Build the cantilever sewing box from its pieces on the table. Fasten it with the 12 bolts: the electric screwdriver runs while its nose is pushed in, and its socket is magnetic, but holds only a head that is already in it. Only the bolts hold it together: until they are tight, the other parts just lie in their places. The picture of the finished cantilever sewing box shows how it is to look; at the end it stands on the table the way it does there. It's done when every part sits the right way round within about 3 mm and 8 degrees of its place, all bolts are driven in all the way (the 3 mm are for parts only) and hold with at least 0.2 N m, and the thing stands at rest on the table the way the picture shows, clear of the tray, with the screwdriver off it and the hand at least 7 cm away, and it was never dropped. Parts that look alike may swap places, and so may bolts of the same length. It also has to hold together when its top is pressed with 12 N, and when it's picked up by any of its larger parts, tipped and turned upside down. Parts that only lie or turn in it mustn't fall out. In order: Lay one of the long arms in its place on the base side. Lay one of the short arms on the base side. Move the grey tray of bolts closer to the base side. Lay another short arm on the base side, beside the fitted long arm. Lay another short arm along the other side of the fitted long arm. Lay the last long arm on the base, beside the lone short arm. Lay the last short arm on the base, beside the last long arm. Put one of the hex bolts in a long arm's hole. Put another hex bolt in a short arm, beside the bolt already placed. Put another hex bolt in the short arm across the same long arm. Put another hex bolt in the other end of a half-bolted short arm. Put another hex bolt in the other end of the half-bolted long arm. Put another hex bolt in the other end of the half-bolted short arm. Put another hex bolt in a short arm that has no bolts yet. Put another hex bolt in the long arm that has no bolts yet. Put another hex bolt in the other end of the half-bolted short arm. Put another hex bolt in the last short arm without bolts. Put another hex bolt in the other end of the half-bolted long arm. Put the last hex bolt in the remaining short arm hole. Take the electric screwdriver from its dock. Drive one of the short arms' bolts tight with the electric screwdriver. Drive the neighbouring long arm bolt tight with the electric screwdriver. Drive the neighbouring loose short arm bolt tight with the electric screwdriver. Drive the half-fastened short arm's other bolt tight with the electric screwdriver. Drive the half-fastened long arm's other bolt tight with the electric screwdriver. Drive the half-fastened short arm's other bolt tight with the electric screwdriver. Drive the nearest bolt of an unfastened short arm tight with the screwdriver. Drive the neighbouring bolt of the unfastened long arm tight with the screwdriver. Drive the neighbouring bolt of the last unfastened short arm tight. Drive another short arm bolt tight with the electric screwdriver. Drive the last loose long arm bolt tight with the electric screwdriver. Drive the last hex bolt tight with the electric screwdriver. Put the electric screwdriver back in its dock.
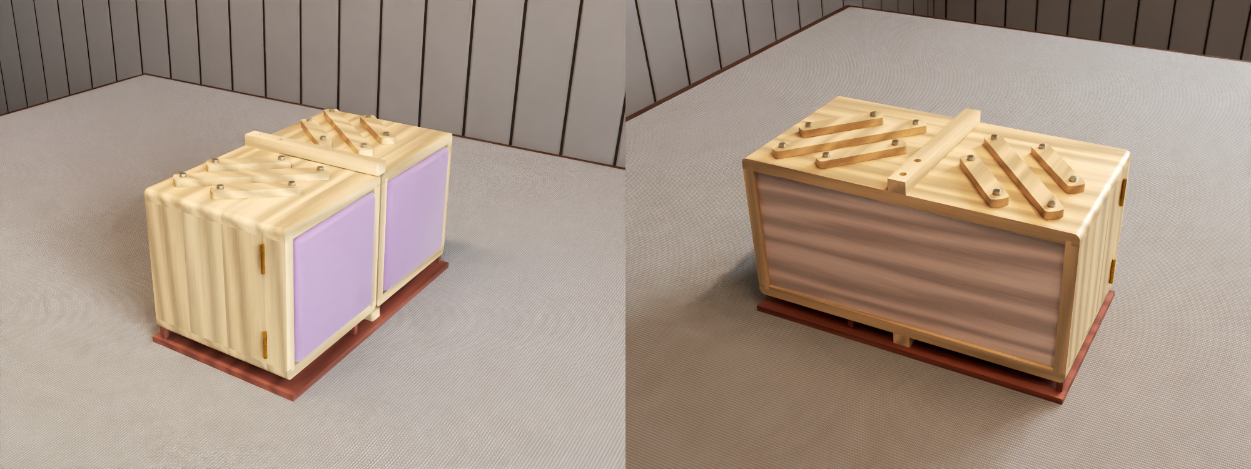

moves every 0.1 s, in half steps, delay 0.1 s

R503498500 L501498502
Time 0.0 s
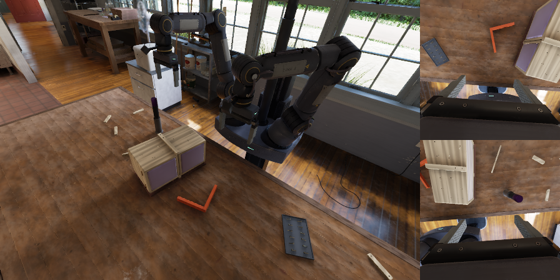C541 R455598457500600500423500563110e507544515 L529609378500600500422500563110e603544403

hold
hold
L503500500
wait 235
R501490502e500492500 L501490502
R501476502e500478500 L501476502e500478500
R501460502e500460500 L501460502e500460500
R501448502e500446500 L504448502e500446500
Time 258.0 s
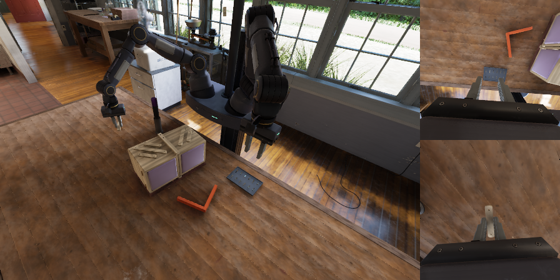C541 R381668460500600500405500468015e413560512 L543614361500600499423500563036e544529436

R585446454500510500500
R588444455499510498500
R588442455500510497500
R585444457502510499500
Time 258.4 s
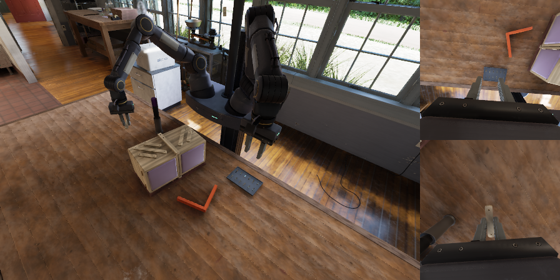C541 R396658451500600500403500475015e420553509 L543614361500600499423500563036e544529436

R582444457500510500500
R583444459500510500500
R584442456499510498500
R586444456500510500500
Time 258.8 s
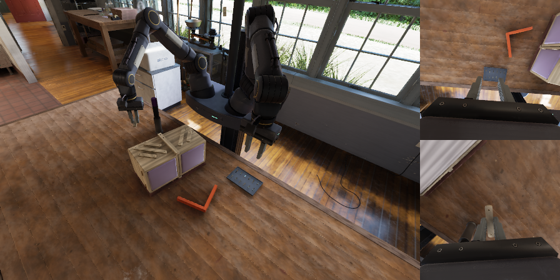C541 R416645441500600500402500483015e431544505 L544614361500600499423500563036e544529436

R586448456500510500500
R591454455500510500500
R594462452499510498500
R598470451500510500500
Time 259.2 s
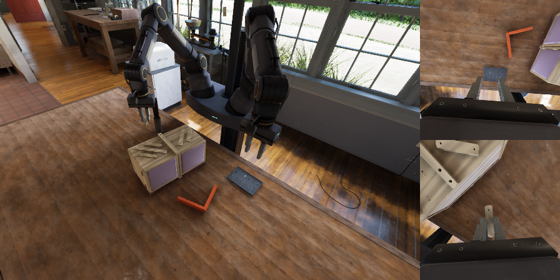C541 R432636432500600500401500489015e437540502 L544614361500600499423500563036e544529436

R594480452500510500500
R594496452500510500500
R594510452499510498500
R583518459499508498500
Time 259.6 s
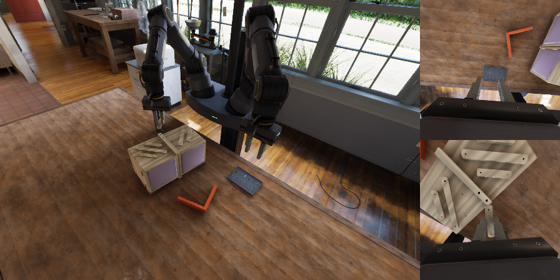C541 R454634420499600501400500498015e449541491 L544614361500600499423500563036e544529436

R566520469499506498500e524520460
R538522483
R514522495500502500500
R501514502
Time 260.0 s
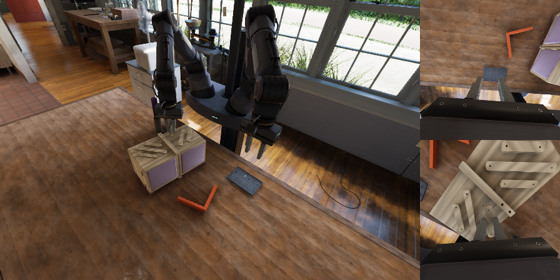C541 R463638415500600501400500500015e452544485 L544614361500600499423500563036e544529436

hold
hold
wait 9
R501500502
R510504502
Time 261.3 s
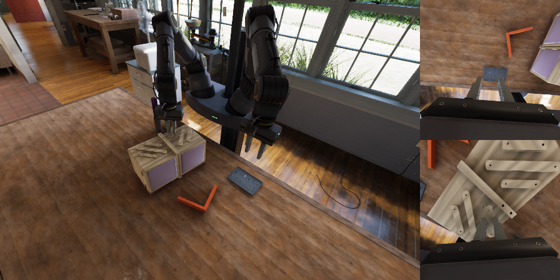C541 R463640415500600501400500501015e453544484 L544614361500600499423500563036e544529436

R518508503499500498500
R518512503
R513512499
R506510500
